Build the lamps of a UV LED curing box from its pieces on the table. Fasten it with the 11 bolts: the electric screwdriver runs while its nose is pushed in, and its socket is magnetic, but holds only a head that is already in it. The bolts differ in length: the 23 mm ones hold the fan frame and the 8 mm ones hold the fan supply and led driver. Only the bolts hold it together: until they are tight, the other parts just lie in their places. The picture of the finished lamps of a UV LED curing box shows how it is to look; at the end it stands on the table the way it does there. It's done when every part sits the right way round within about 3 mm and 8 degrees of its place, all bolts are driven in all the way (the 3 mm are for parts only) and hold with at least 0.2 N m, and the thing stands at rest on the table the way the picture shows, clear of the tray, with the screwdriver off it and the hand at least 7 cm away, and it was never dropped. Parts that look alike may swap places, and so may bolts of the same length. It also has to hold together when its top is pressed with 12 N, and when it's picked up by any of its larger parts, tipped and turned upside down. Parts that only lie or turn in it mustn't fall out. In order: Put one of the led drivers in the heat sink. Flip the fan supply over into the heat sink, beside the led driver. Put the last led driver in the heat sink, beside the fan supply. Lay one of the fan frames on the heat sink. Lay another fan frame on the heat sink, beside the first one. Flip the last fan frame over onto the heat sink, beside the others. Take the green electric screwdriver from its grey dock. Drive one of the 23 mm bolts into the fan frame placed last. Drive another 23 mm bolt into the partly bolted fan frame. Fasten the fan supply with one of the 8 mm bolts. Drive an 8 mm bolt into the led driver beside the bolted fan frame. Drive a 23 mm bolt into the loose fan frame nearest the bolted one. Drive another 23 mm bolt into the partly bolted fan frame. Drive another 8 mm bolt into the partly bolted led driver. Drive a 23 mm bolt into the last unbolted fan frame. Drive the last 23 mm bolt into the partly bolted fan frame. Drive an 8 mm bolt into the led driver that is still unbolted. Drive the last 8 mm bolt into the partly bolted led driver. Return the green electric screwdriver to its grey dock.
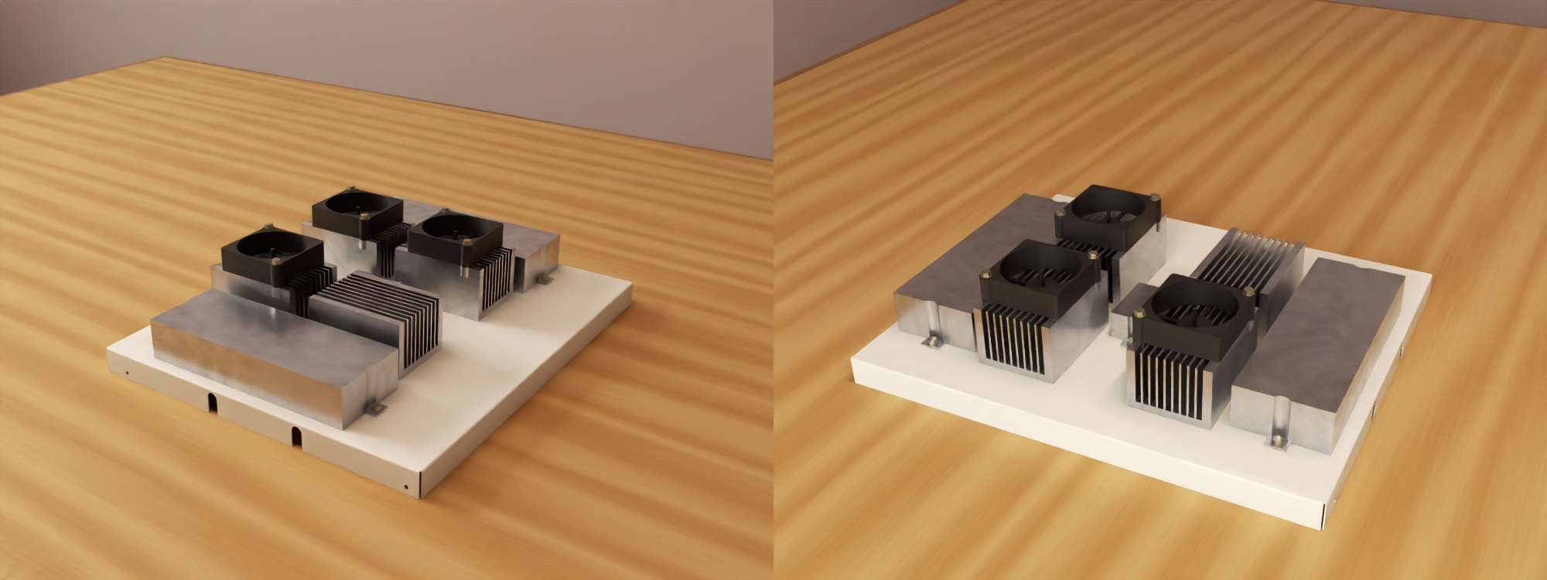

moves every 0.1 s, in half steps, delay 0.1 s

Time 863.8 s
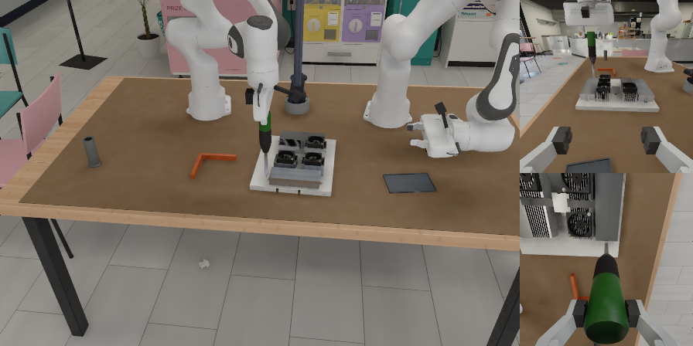C536 R497673560503600500486501401037e446573658 L606692562401501514514500599070e681605636

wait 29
R502498499
R504498499
R506500498
R510500497
R510502497
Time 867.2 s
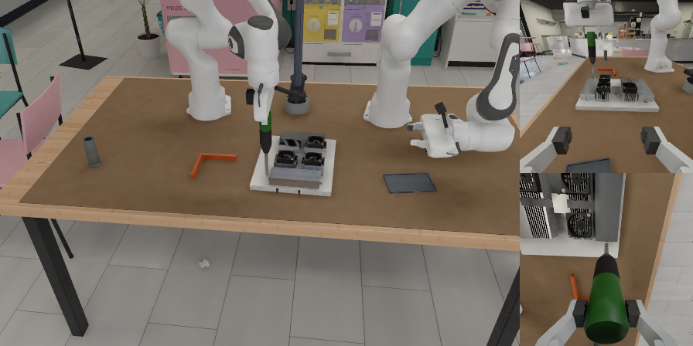C536 R497674560503600500486501401037e446573657 L606692562401501514514500599070e681605636

R508502498
R504502499
R502500499
hold
hold
